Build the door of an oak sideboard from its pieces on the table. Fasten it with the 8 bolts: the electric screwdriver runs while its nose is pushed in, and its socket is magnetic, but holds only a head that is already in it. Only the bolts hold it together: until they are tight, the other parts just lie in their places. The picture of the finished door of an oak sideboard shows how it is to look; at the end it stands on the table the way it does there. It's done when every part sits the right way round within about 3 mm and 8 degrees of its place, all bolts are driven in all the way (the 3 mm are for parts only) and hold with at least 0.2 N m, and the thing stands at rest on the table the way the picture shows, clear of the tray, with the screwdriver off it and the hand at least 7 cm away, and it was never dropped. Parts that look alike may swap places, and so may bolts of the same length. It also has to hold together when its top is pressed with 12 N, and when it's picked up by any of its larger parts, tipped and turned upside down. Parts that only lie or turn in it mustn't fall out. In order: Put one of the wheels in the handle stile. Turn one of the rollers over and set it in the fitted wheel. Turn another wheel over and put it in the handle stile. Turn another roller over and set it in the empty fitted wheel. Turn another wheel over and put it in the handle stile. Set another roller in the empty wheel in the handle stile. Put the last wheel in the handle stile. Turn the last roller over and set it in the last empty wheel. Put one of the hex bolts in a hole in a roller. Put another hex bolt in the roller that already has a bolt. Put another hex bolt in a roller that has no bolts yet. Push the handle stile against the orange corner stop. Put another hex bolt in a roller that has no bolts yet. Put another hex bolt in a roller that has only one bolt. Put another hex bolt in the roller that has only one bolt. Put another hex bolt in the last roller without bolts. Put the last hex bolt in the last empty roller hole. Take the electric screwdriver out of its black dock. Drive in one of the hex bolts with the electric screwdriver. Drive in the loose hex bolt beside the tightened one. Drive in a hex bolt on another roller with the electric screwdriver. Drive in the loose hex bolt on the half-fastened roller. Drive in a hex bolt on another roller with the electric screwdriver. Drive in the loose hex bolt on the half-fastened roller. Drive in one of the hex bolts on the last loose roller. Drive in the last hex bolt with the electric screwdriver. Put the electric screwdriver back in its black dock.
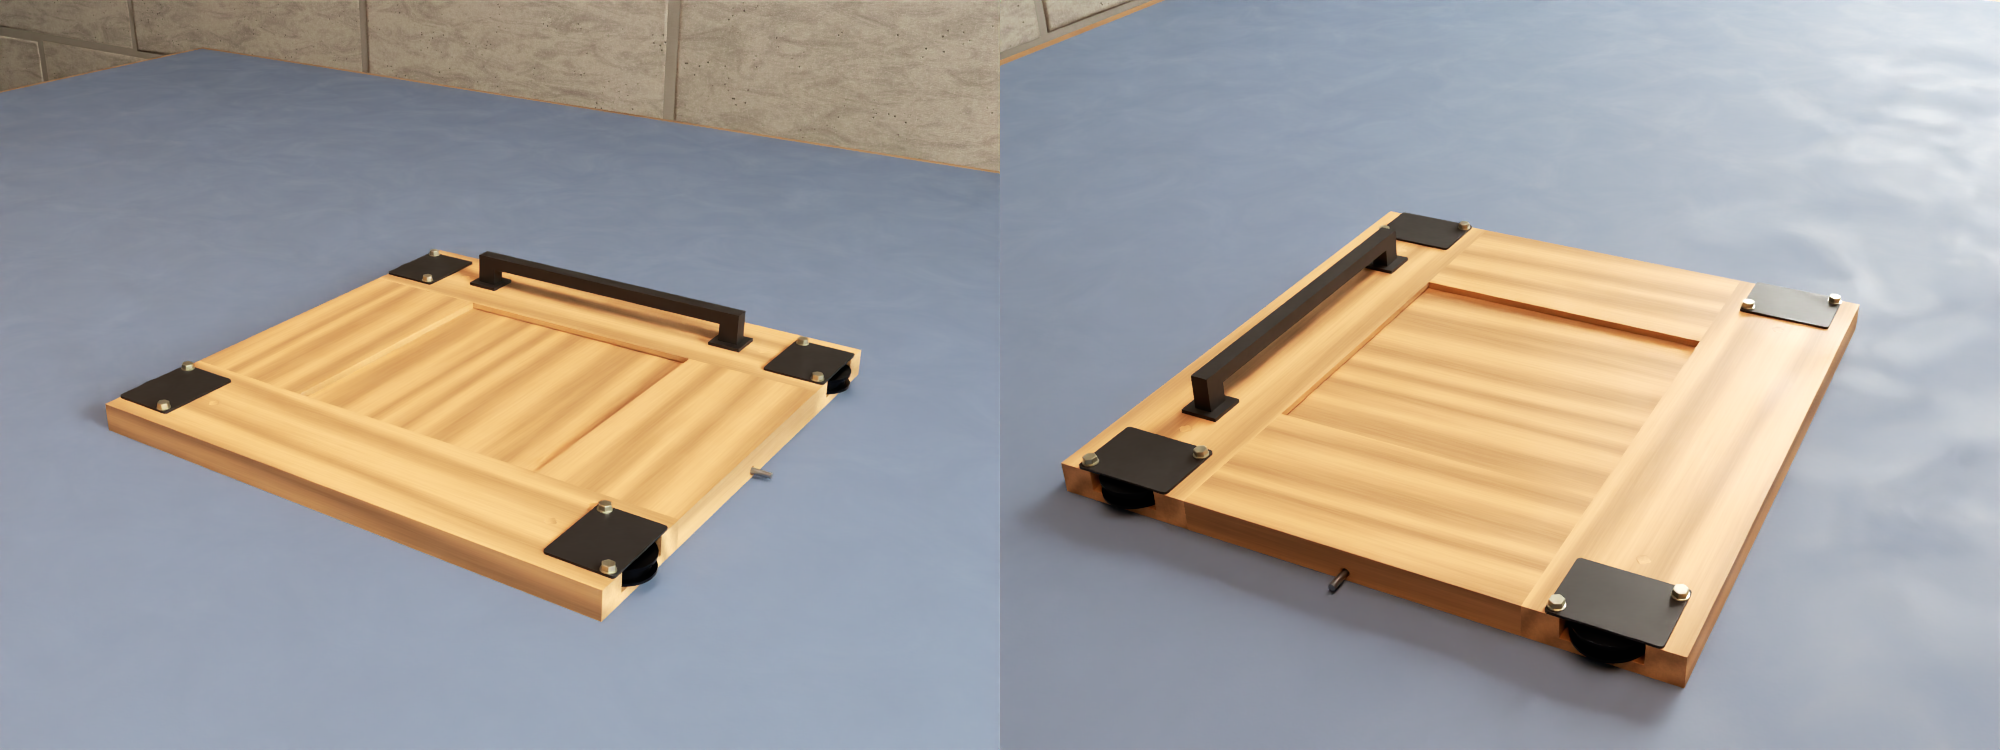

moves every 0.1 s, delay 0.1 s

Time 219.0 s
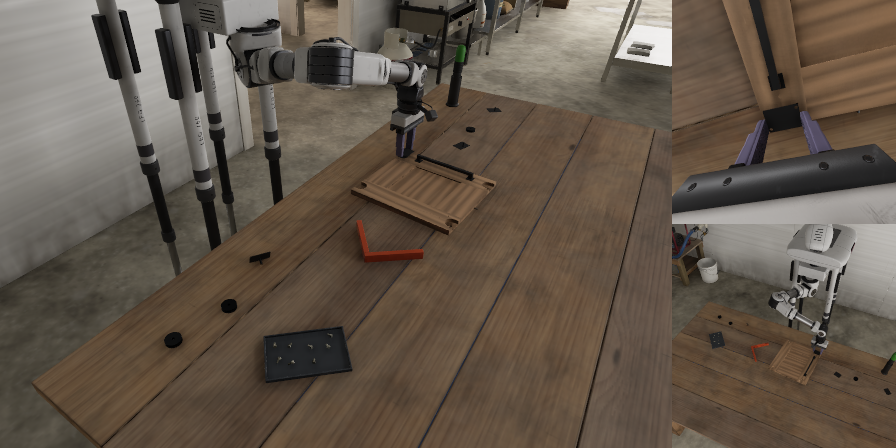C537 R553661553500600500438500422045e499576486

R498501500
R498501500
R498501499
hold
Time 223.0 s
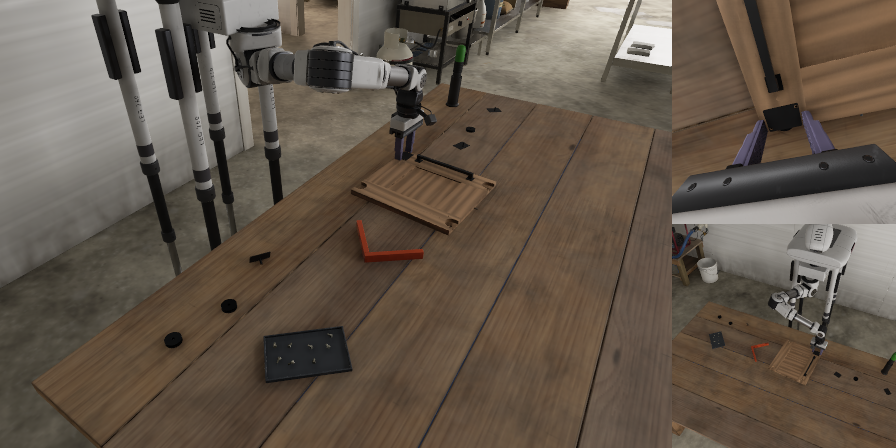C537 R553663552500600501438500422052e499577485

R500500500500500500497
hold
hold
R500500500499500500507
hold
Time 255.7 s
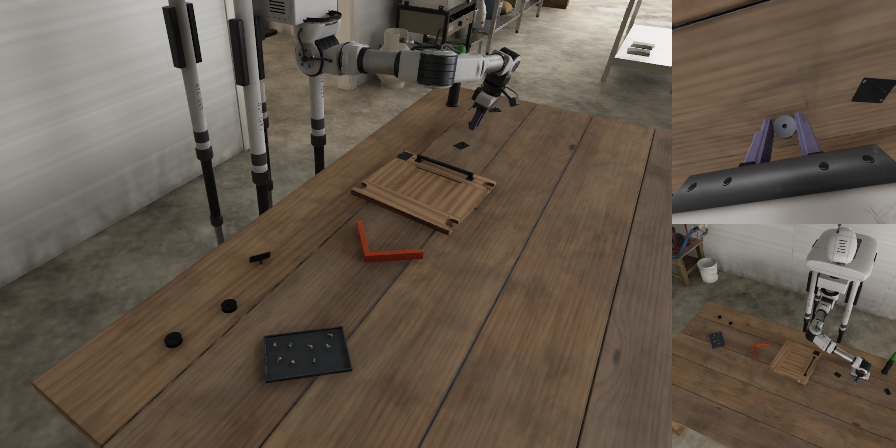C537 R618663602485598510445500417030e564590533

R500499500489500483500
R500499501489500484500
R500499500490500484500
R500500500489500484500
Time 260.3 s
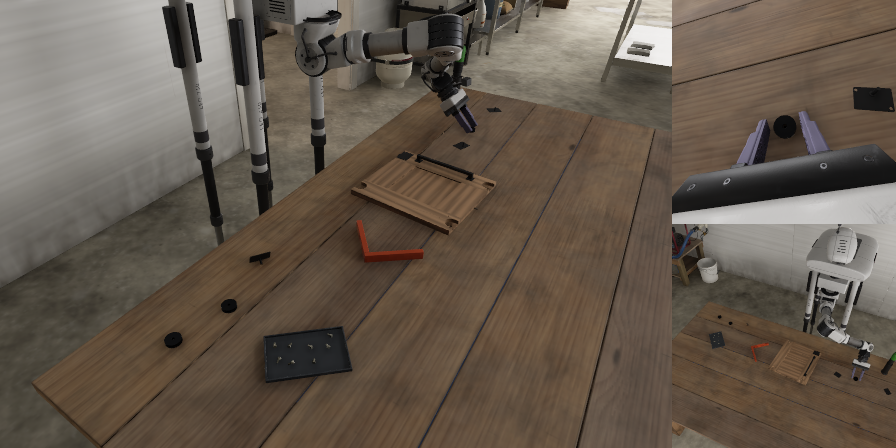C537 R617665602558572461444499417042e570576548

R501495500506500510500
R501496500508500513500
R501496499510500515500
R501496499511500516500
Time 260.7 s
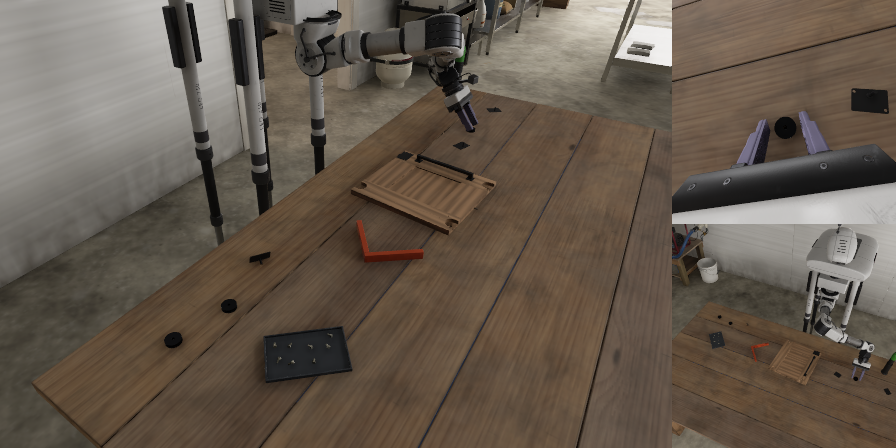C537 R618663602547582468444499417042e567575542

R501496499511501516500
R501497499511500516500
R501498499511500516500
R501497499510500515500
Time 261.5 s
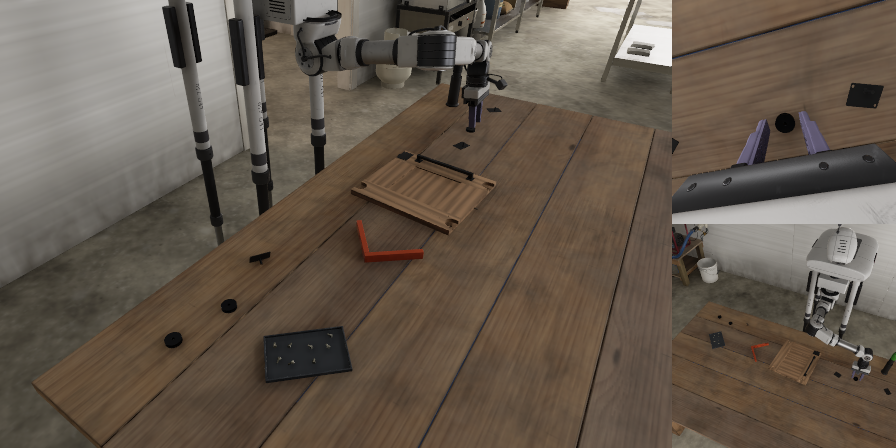C537 R618661601507600495444499417042e563583533

R500499500504500506500
hold
R500500500
hold
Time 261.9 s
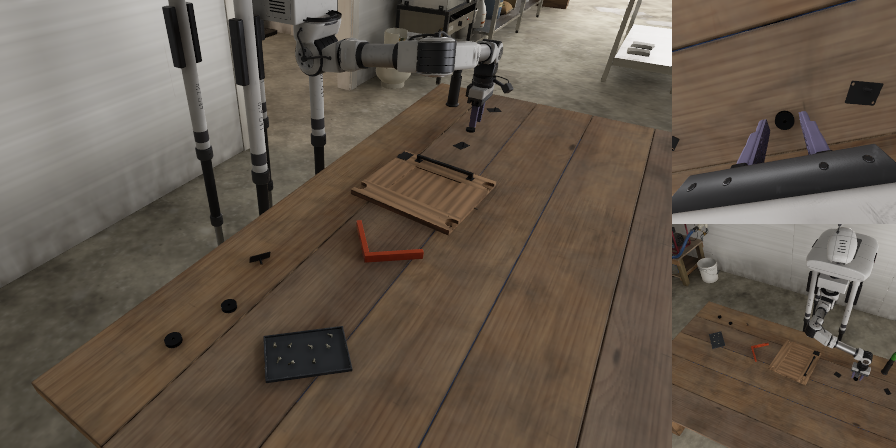C537 R618660601500600499444499417042e563585532

hold
R500500500
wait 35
R500502500
R501508500
R501513500
R501514500
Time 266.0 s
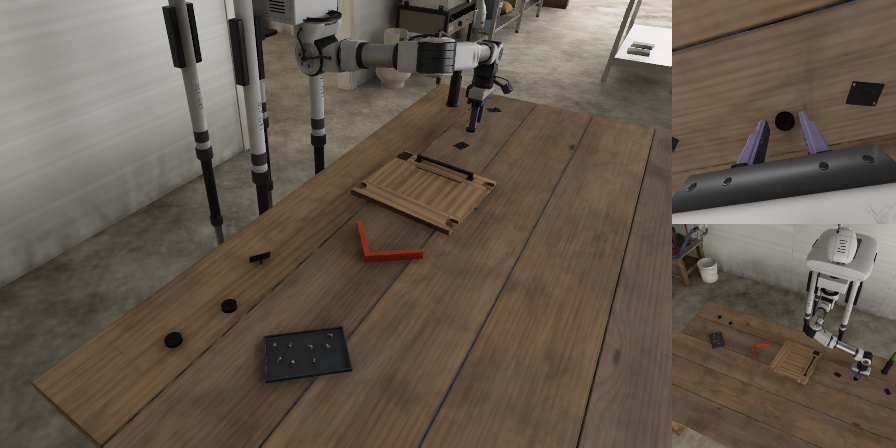C537 R618662601500600499444499417042e563586533

R501512500
R501509499
R500506499
hold
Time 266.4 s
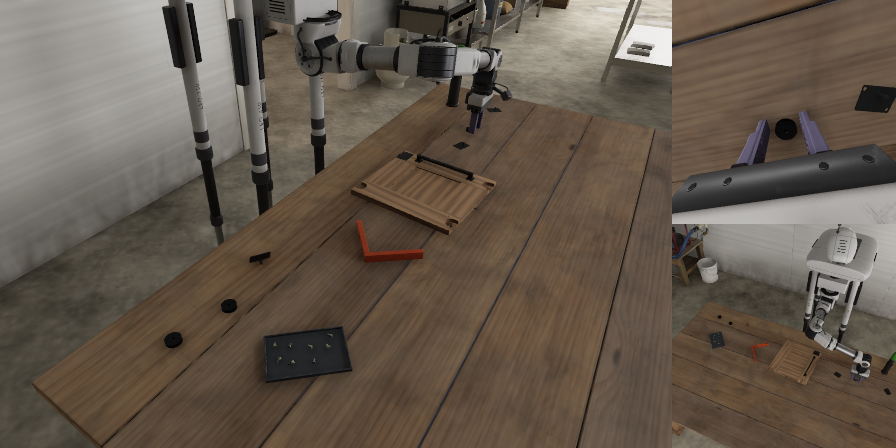C537 R619667601500600499444499417042e564588533

hold
R500500500500500500497
hold
hold
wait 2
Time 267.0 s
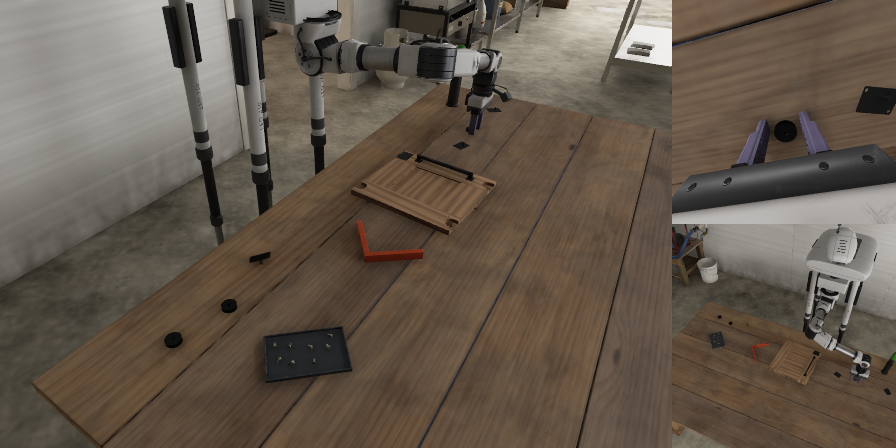C537 R619667601500600499444499417040e564588533

R500500500500500500497
hold
R500500500500500500497
hold
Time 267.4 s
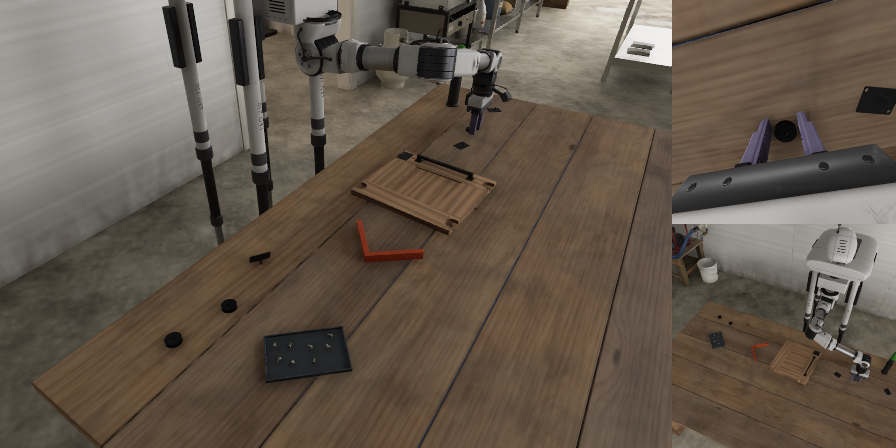C537 R619667601500600499444499417033e564588533

R500500500500500500497
hold
R500500500500500500497
hold
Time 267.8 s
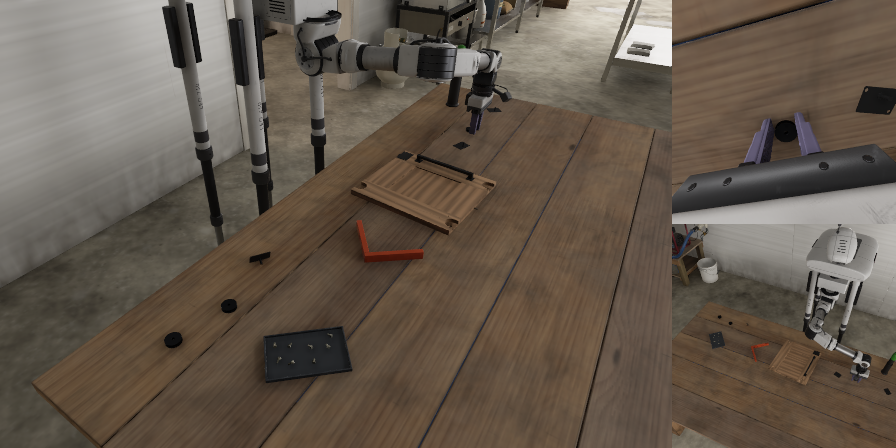C537 R619667601500600499444499417030e564588533

R500500500500500500497
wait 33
R500495500
R499486500
R498478493
R498475480500501500500
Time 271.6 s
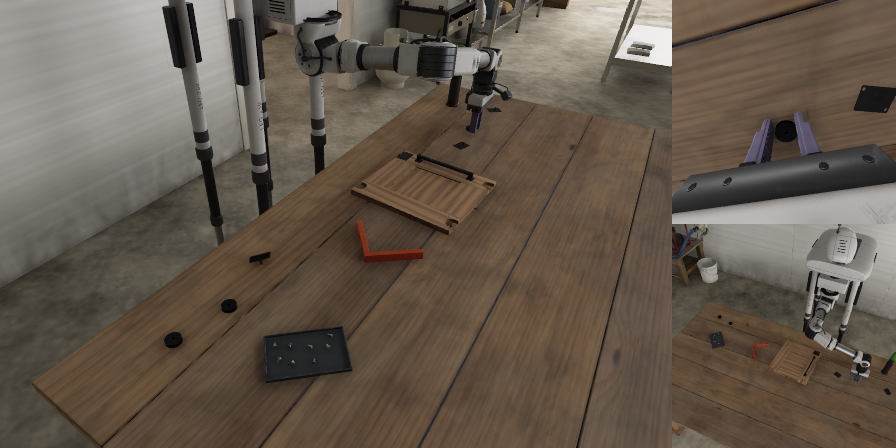C537 R618663601500600499445499417029e563585532

R496475466
R495476457
R493480451500501501500
R492483448
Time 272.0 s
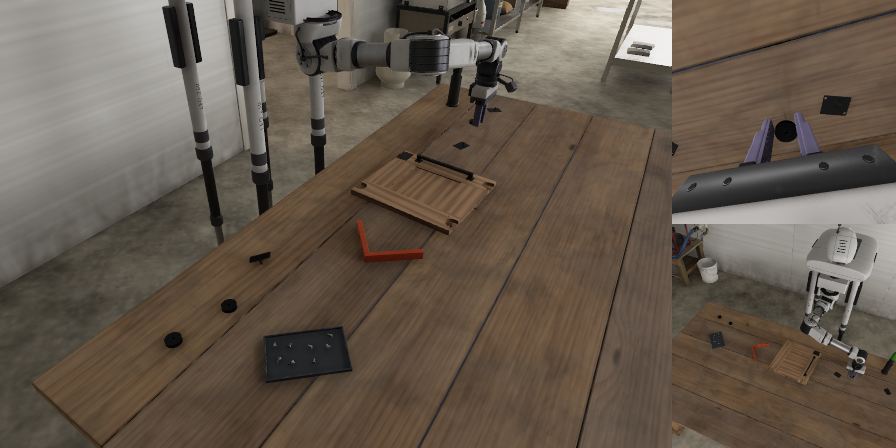C537 R617653586500600499444499417029e553580521

R491488447500502500500
R492492448
R493495448500501500500
R493497447500501501500
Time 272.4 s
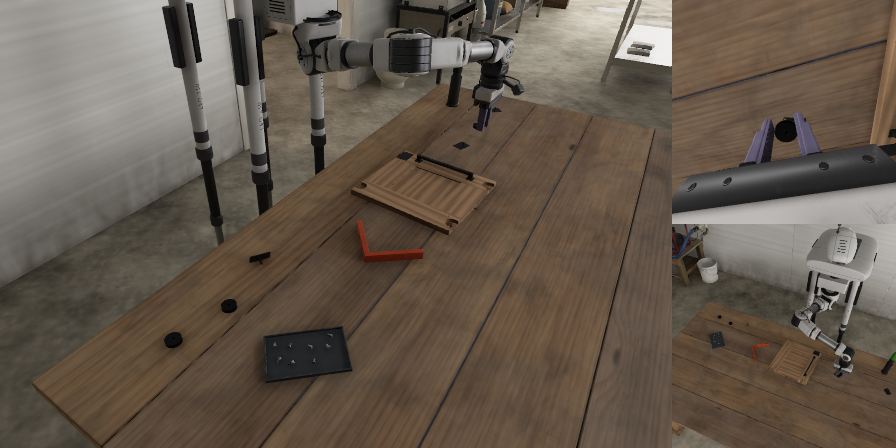C537 R613649565500600500442500419029e540578511

R493499446
R492500446500502500500
R492500446
R493501445499502500500
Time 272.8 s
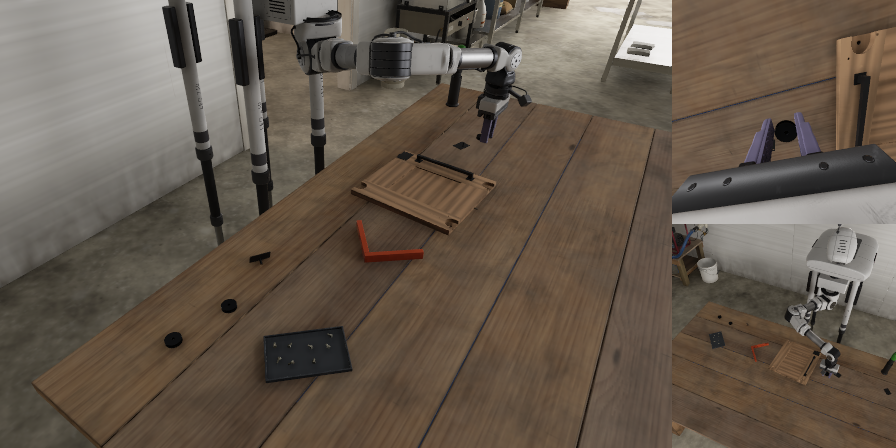C537 R610648543499600500440500420029e528578504

R493502447
R493502449500501500500
R493501456500501500500
R493501464
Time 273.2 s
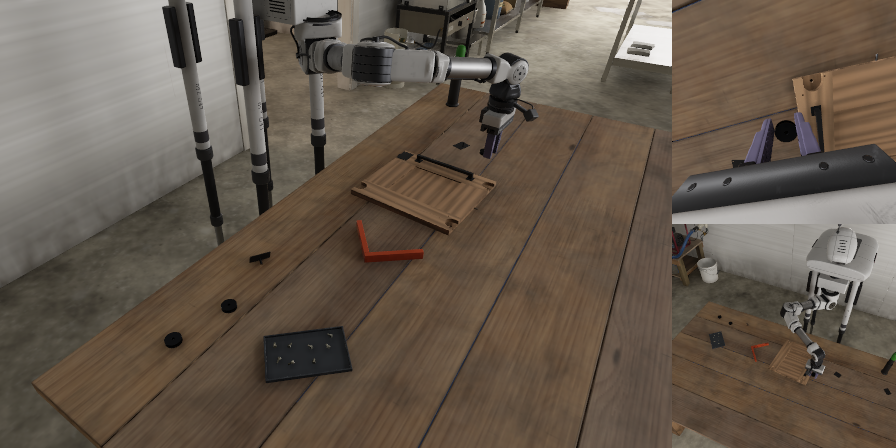C537 R607649522499600500439500421029e519580500

R495501474
R497500482
R499500490500501500500
hold
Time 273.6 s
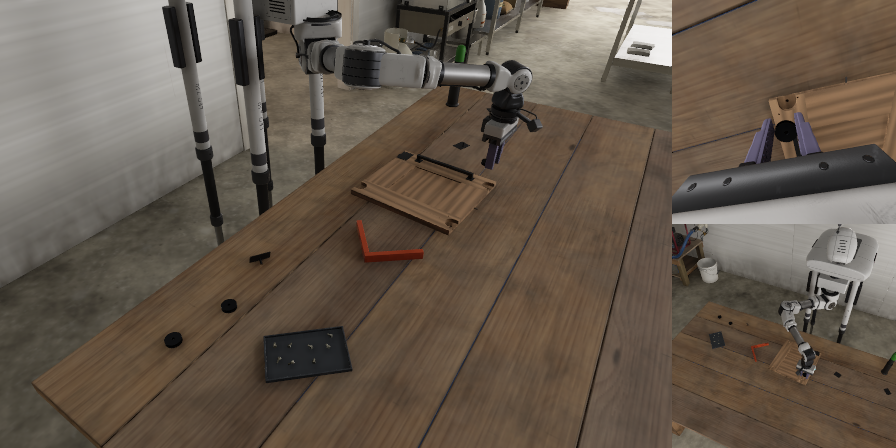C537 R605649512499600500438500421029e517580499

R500500499
hold
hold
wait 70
R502505498
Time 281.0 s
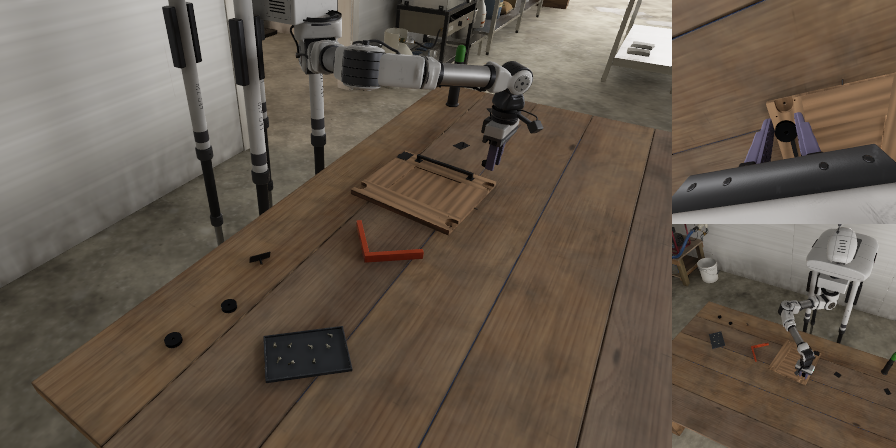C537 R605649511499600500438500422029e516580499

R507515494
R511525490
R513530489
R510529491
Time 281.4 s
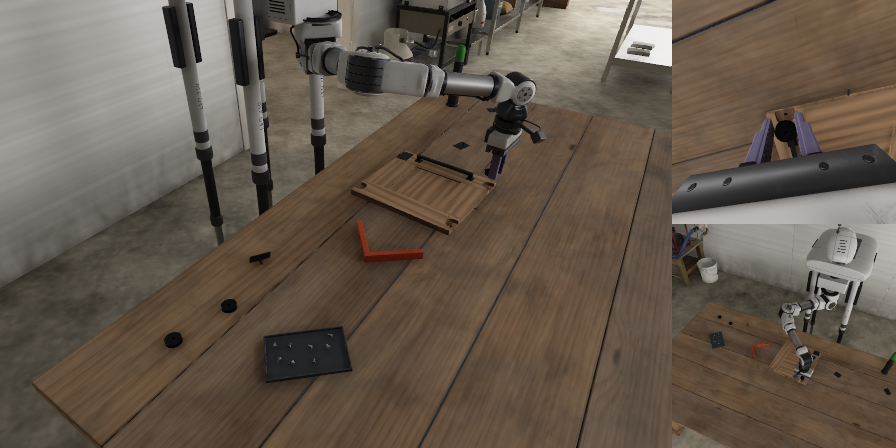C537 R609658508499600500438500422029e520585499

R505524496
R501517500
R498509502
R497504502
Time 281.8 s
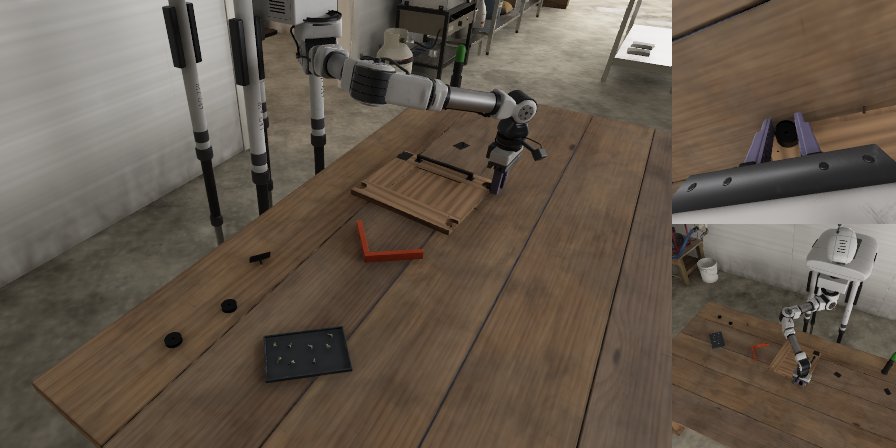C537 R610666507499600500438500422029e522590499

hold
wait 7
R500500501500500500505
hold
R500500500
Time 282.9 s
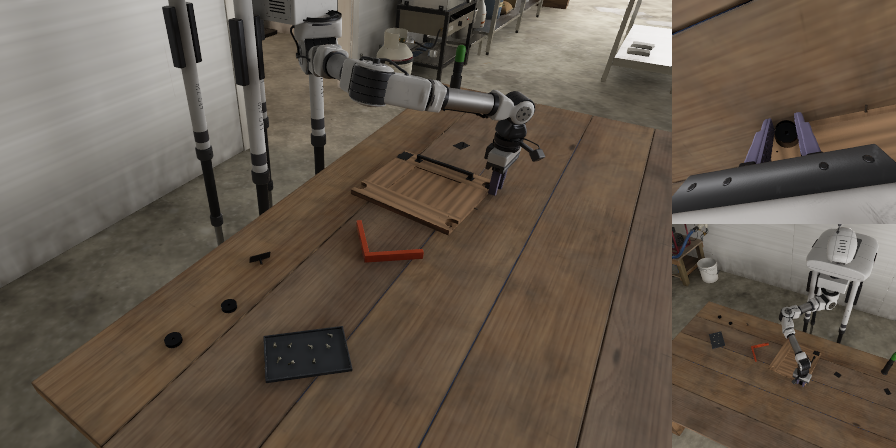C537 R609666507499600500438500422029e521589499

hold
hold
hold
hold
R503500498
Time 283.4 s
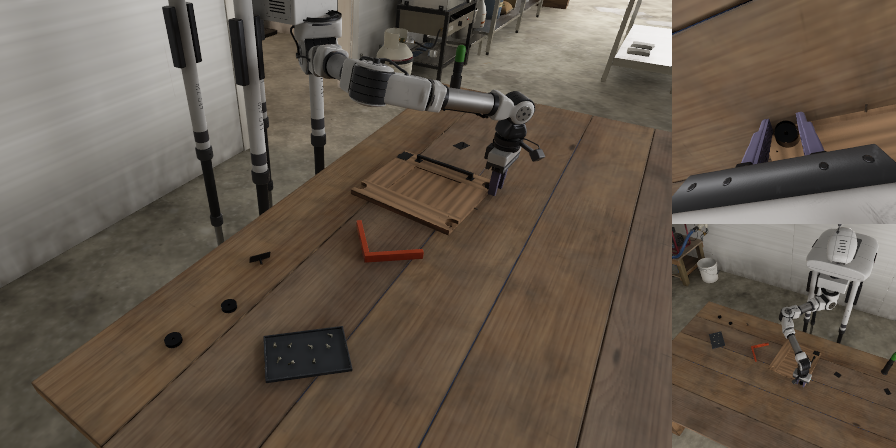C537 R609666507499600500438500422034e521589499

R505499495
R506499495
R505499496
hold
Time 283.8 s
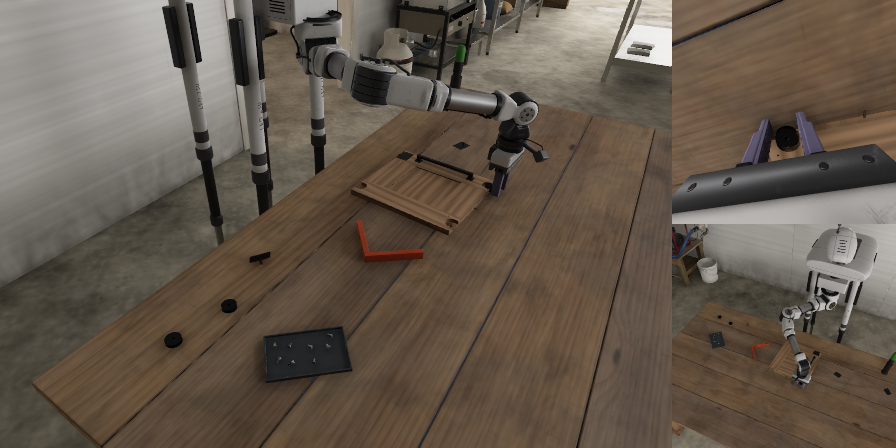C537 R611666506499600500438500422034e523590500

R501500499
hold
R500500500500500500486
R500500500
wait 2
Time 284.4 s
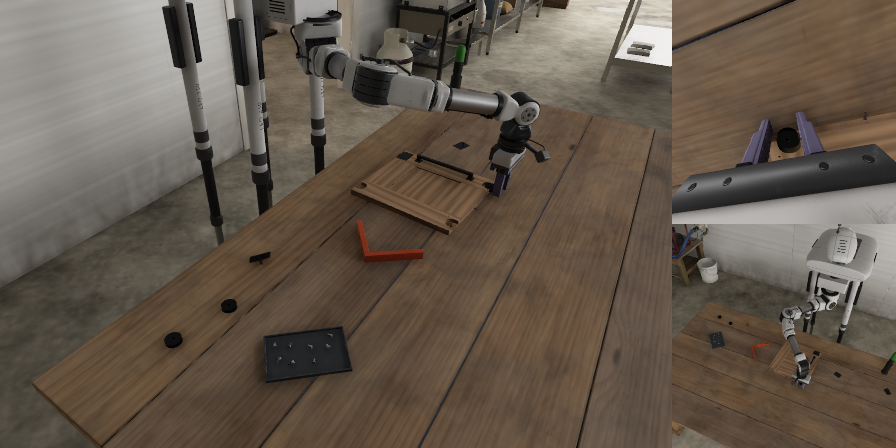C537 R612666505499600500438500422029e523590500

hold
hold
R499500501
R498500502
R497500502
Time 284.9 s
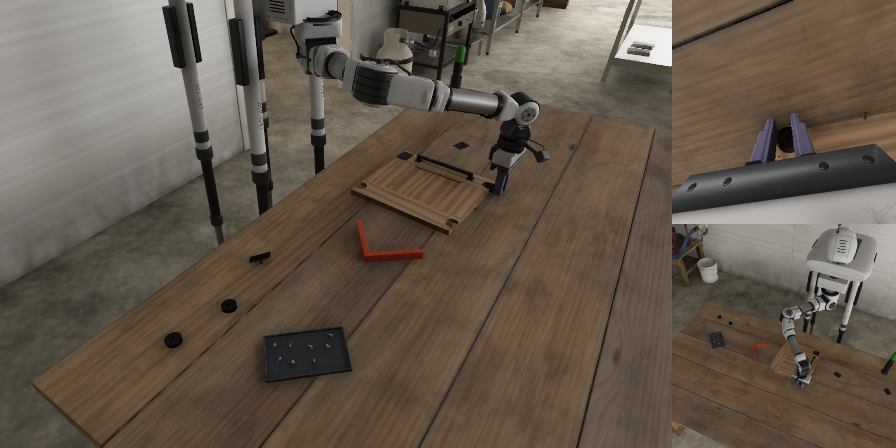C537 R611666506499600500438500422020e523590500

R496500502
R497500503
R497500503
R498500502
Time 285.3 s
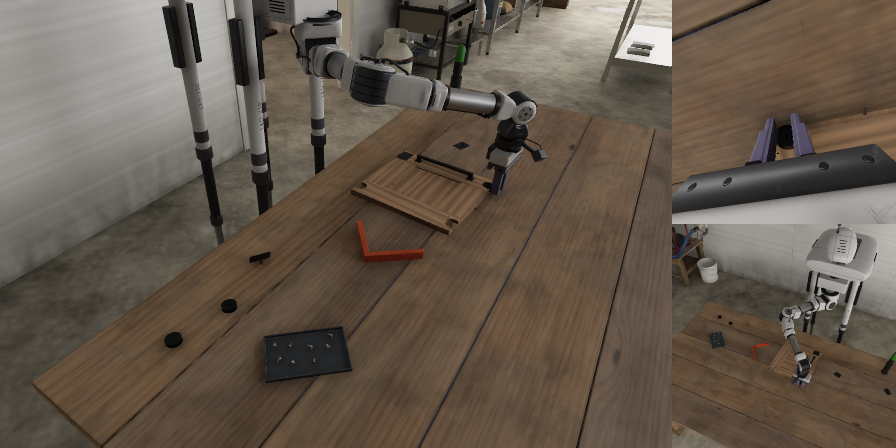C537 R610666507499600500438500422021e522589499

hold
hold
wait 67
R500498500
R502492499
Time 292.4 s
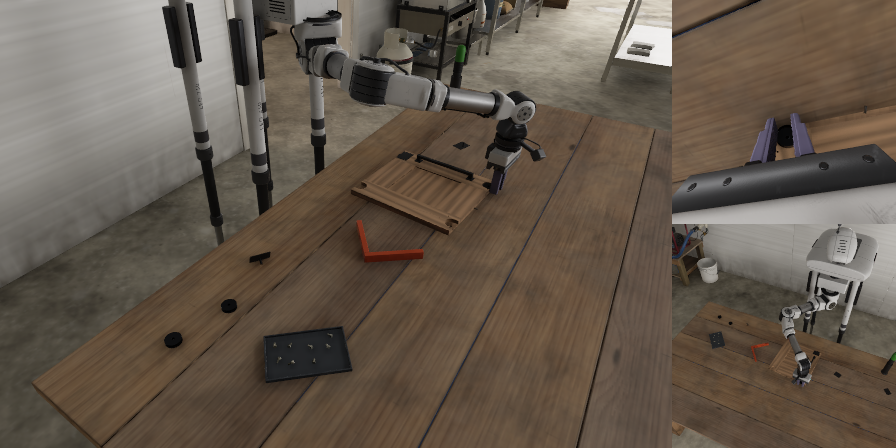C537 R610665507499600500438500422020e522589499

R504485499500500500496
R503479507500501501500
R500476518501502502500
R498474533502503503500
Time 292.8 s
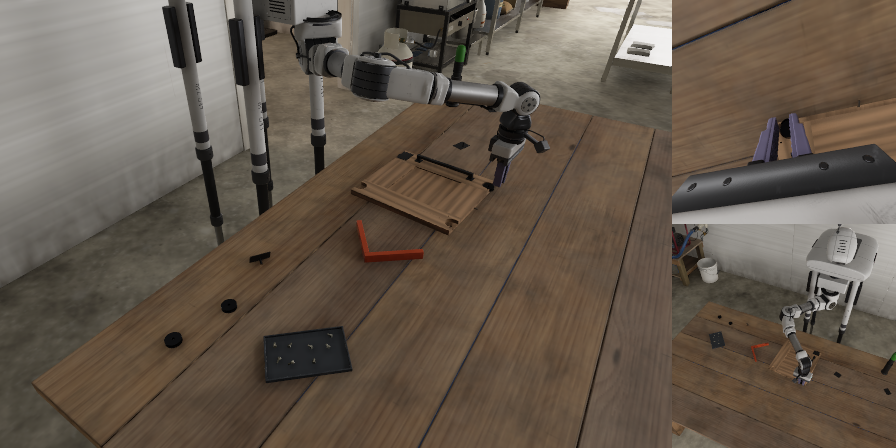C537 R611658510498600501437499423016e523585500

R497475543504504504500
R496480550504505504500
R496487553505506505500
R495493555505506505500
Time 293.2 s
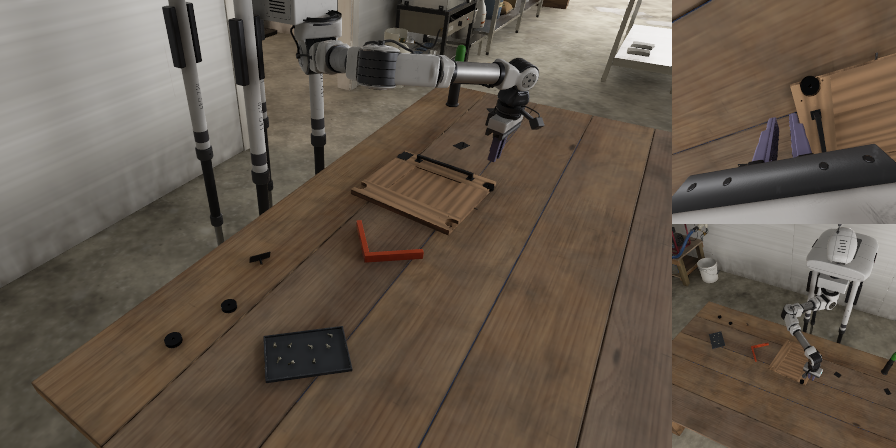C537 R609649529493600506432500427016e527580503

R495497555505506505500
R494500555505505505500e517504508
R494502554505505505500
R494504552505505505500
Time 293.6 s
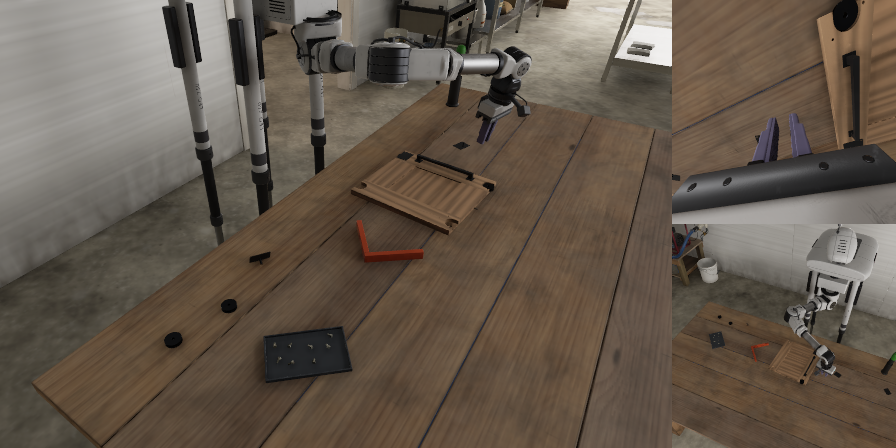C537 R607649552487598513426499432016e533581506

R494505548505505504500
R495505541504504503500
R496505532503504502500
R498503523503503502500
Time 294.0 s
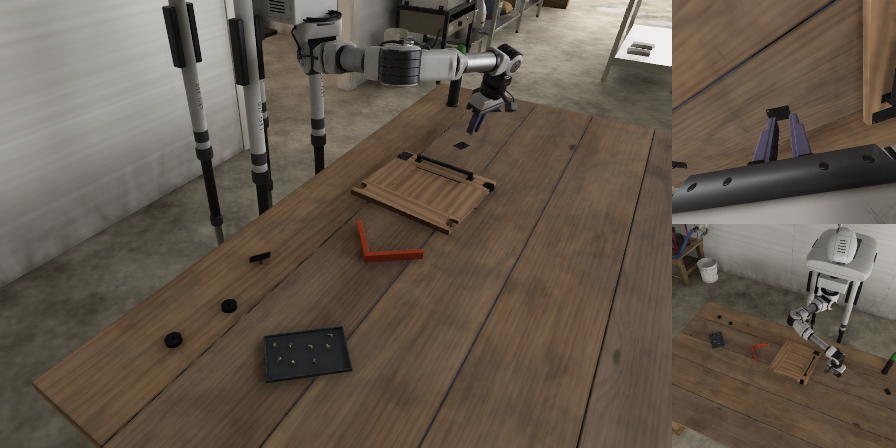C537 R605651569483597519422499437016e539583509

R498502514
R499501507
R500500502
hold
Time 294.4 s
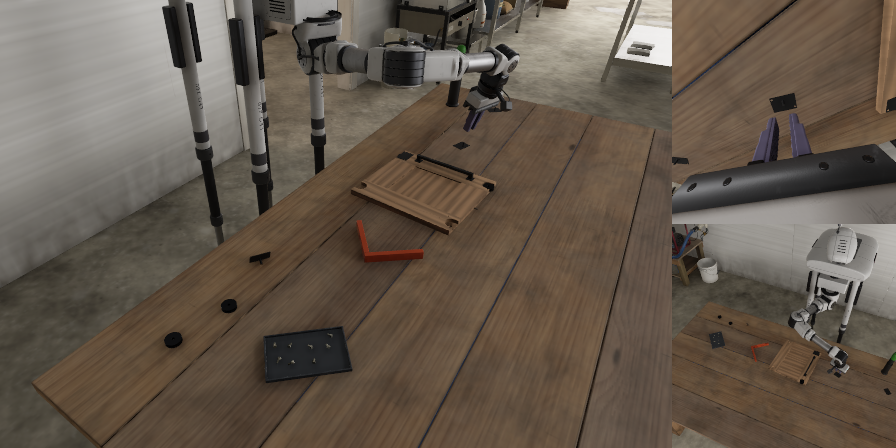C537 R605651573482596521421499438016e541583510

hold
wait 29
R499501500502500502500
R499503501505500504500
R498506502509500507500
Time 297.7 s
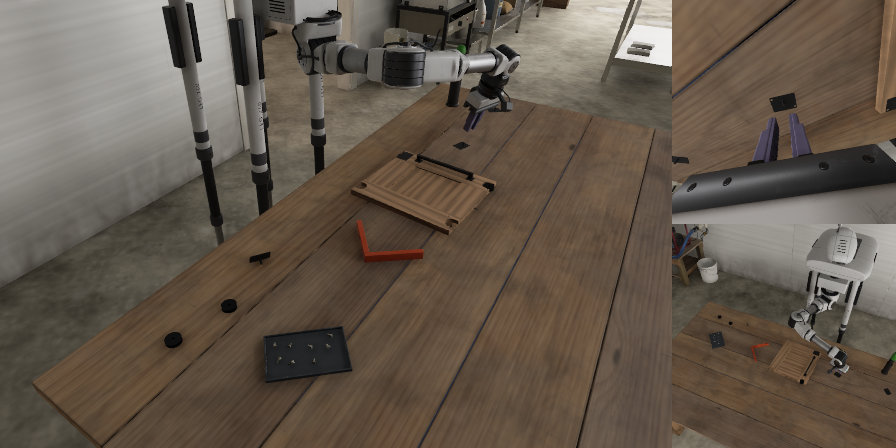C537 R604652573480595524421499438016e541585510

R497508503513500510500
R497510503515500512500
R497510503515500512500
R497510503515500512500
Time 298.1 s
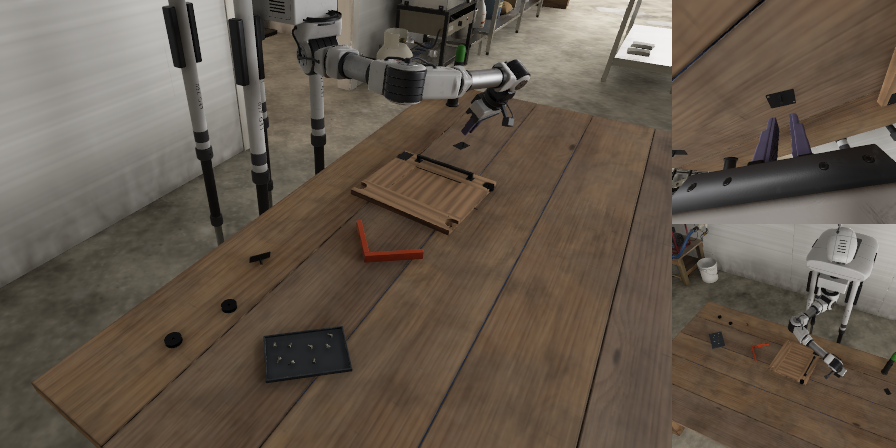C537 R603655574466584542421499438016e542596510

R497509503515500512500
R498509503514500511500
R498509502513500509500
R498509501510500507500
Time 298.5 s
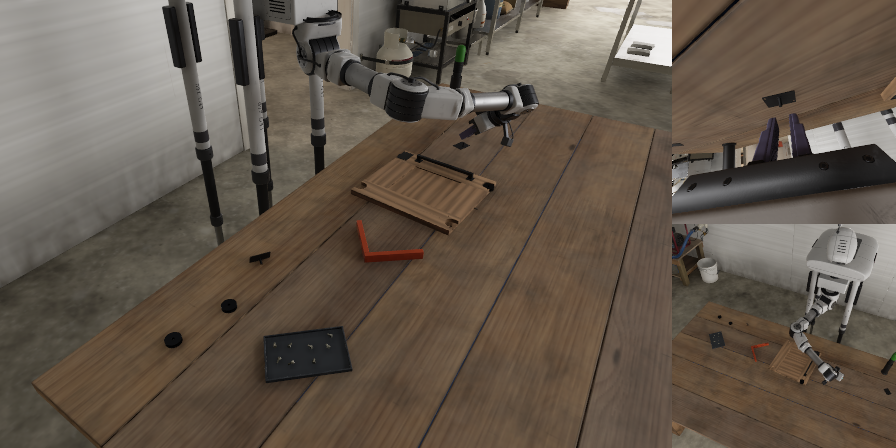C537 R602659575455568557422500438016e544606512

R499510501507500506500
R500511500
R501511500
R500508500500500500500
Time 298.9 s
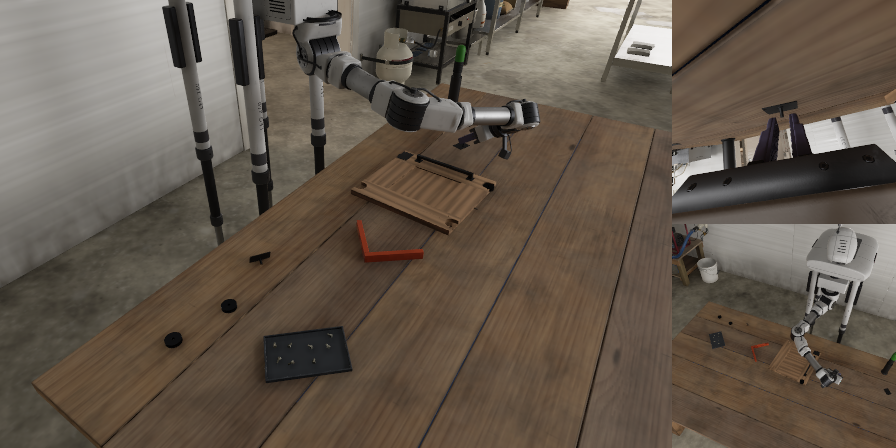C537 R602663575451562562422500438016e546611514

hold
hold
R500500499500500500494
hold
R500500500500500500494
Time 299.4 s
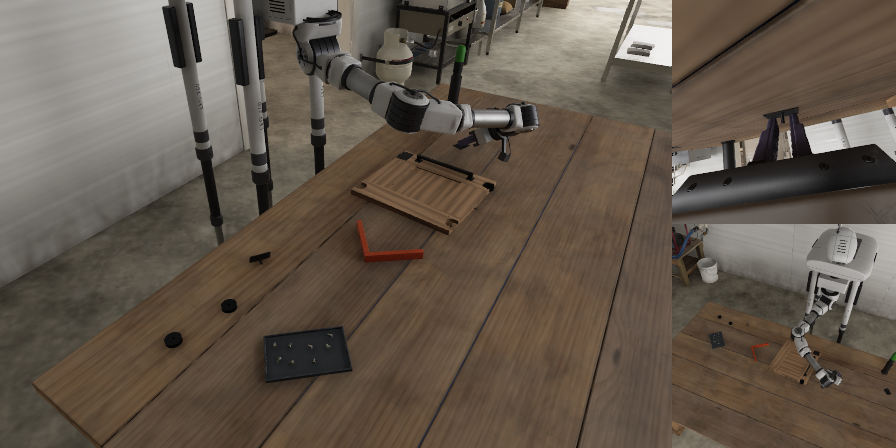C537 R602664575451561562422500438016e546612514

hold
R500499500500500500497
hold
R500500500500500500497
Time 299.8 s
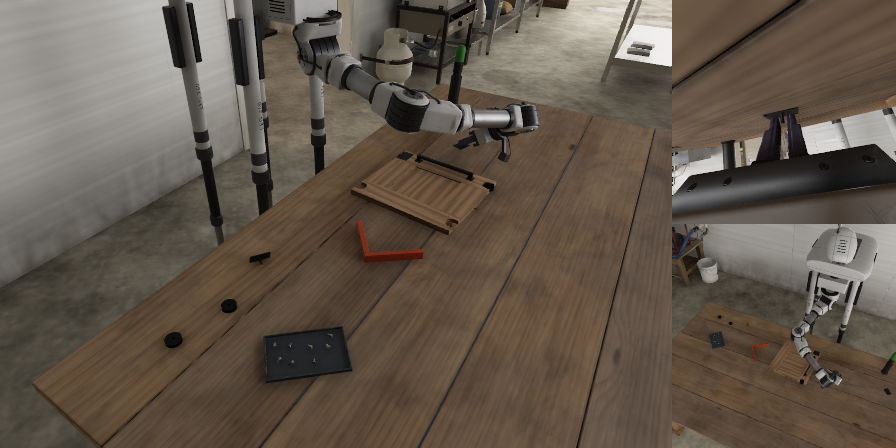C537 R602664575451561562422500438006e546612514

R500500500500500500497
hold
hold
R500500500500500500504
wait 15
R500499500497500497500
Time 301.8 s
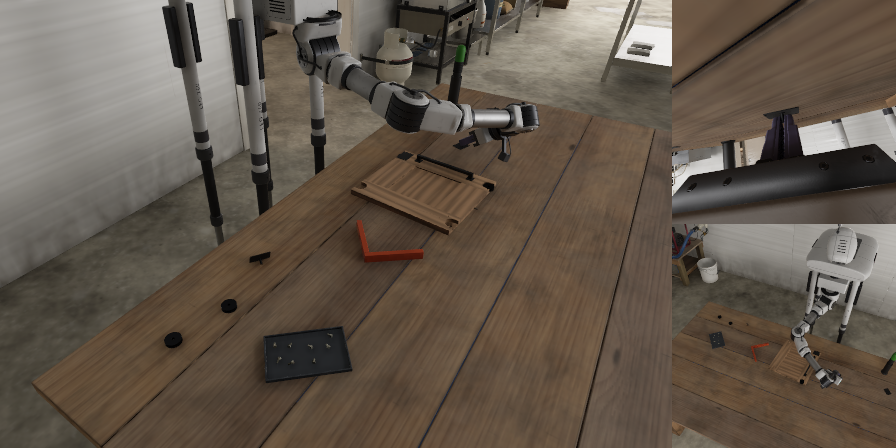C537 R602664575451561562422500438004e546612514

R500497501493500495500
R500494501490500492500
R499493501487500490500
R499494500486500488500
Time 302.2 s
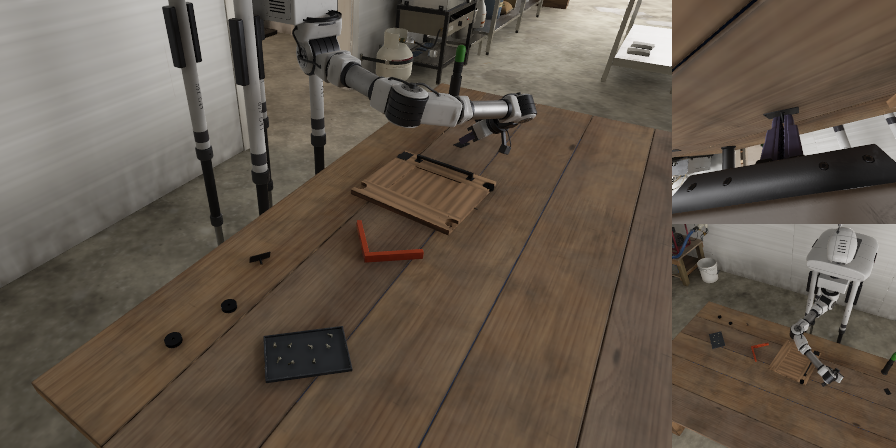C537 R602662576458574553422500438004e544605511

R500496500485500488500
R500498500486500488500
R500498501486500488500
R500498501485500488500e497478499
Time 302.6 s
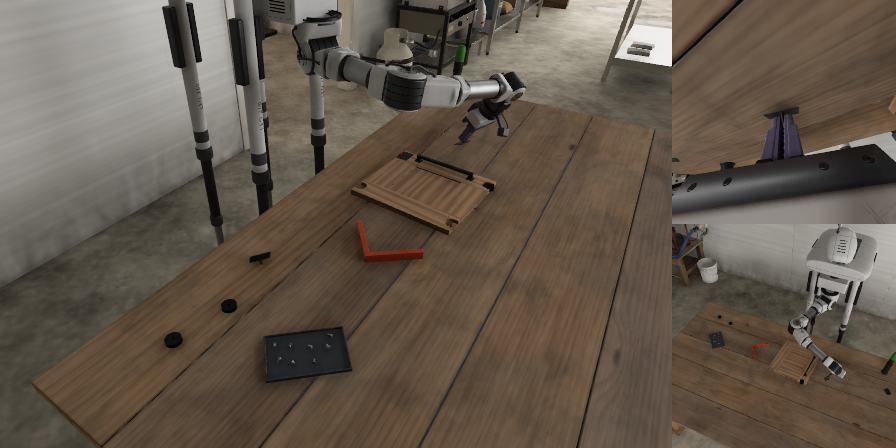C537 R602661576472589536422500438004e541594509

R500498501485500489500
R500499501485500489500
R500500501485500488500
R500500501485500488500
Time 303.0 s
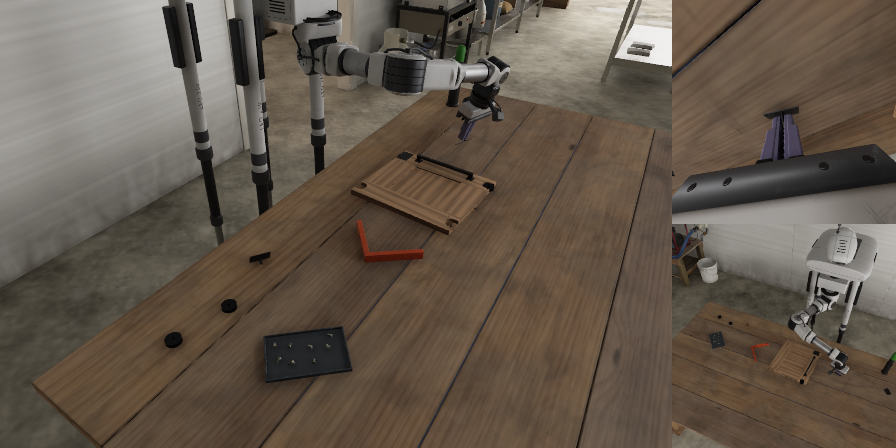C537 R602661576487598515421499438004e541585510

R500500500486500488500
R500500500486500488500
R500500500485500488500
R500500500485500489500
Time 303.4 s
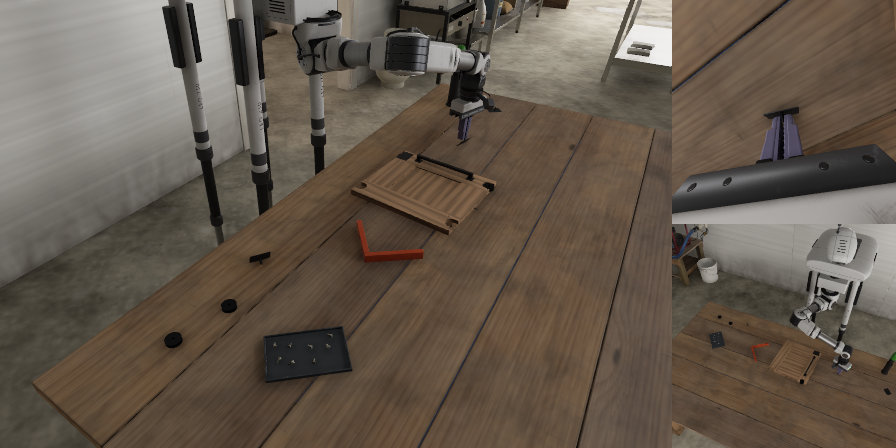C537 R602661576504600494421500438004e543575514

R500500500485500489500
R500500500485500489500e512492513
R500501500485500488500e514502511
R500502500485500488500
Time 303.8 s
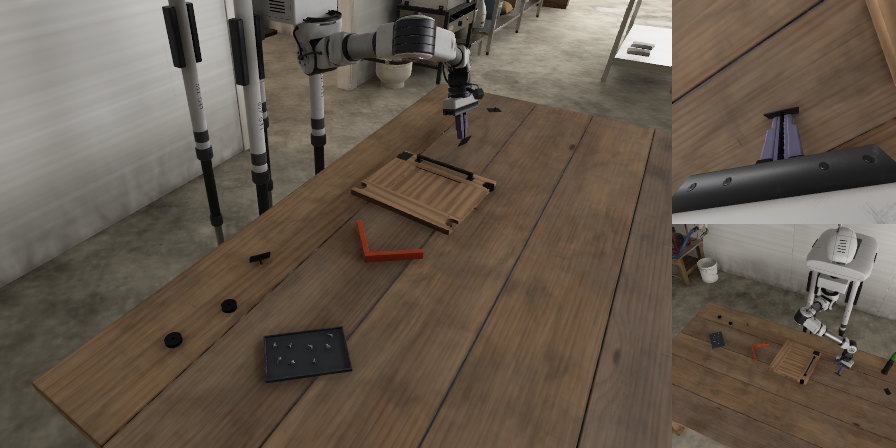C537 R602661576520594473421499438004e548571519

R500502500485500488500
R500501499485500488500e517504517
R500501499485500489500e518514514
R500502499485500489500
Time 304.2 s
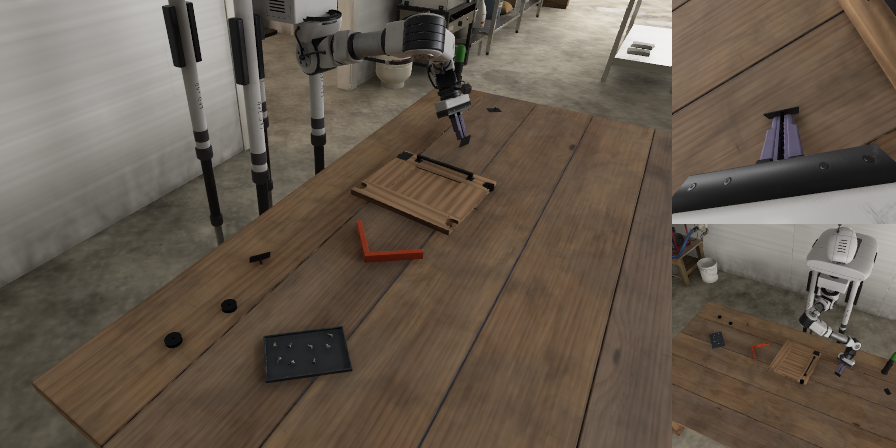C537 R602662576535582455421500438004e555573526

R501502499485500488500
R500503500485500488500
R500503500487500490500
R500502500489500491500
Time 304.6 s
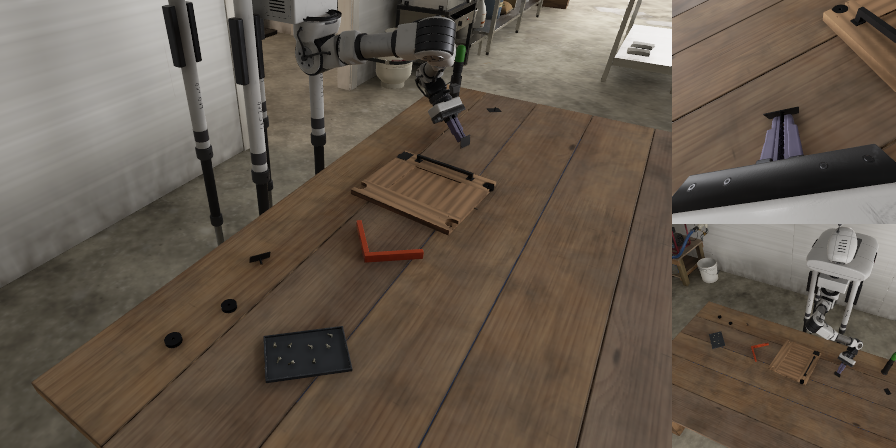C537 R602663575547564440421499438004e563576536

R500501499491500493500
R500501500493500495500
R500501500495500496500
R500501500
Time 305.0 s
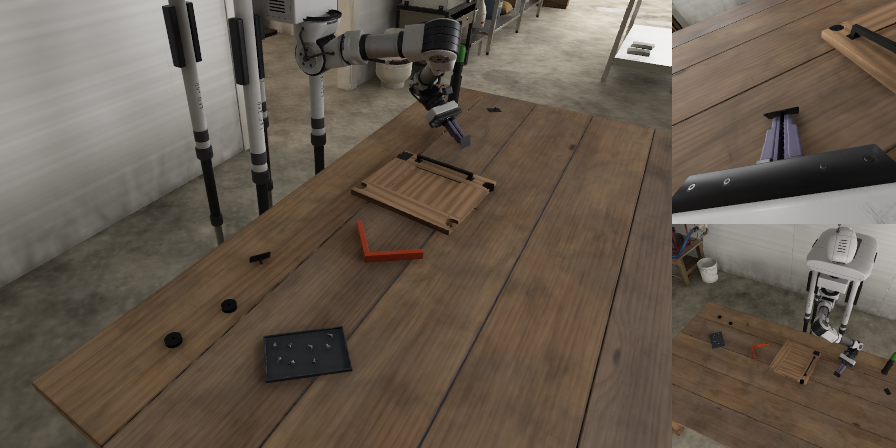C537 R602663575552554434421500438004e567578542

hold
hold
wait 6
R500501500
R500503500
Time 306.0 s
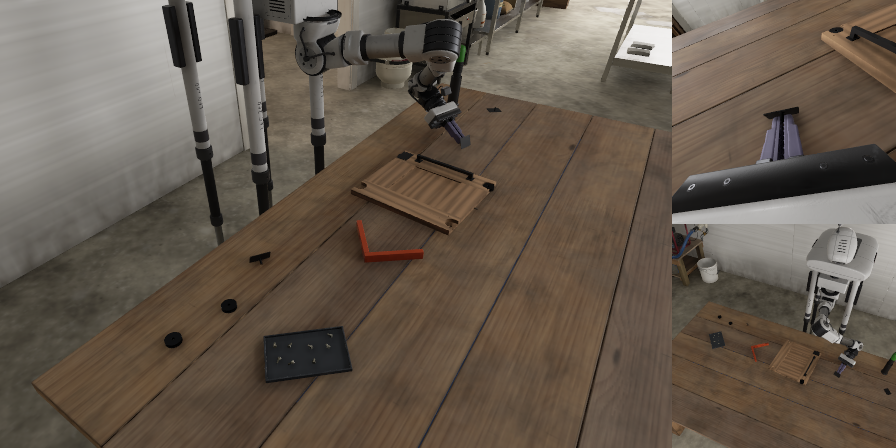C537 R602663575552553433421500438004e567578542

R500504499
R500503499
R500500500
hold
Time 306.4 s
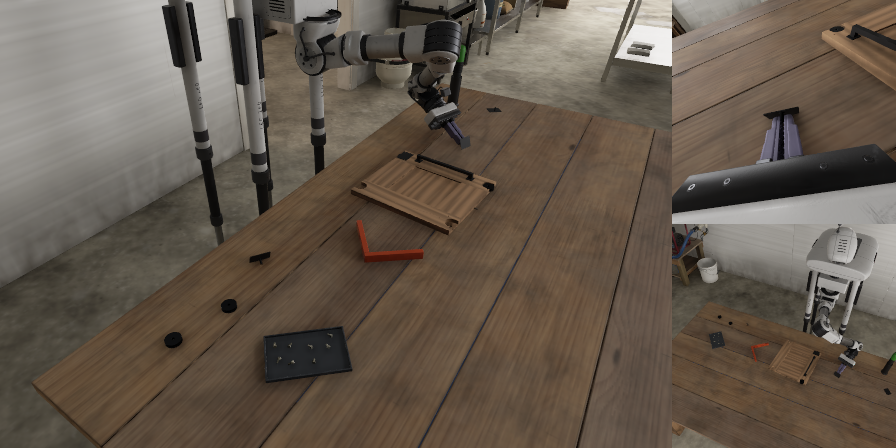C537 R602664575553553433421500438004e568579542

hold
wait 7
R500500500500500500514
R500500500500500500506
hold
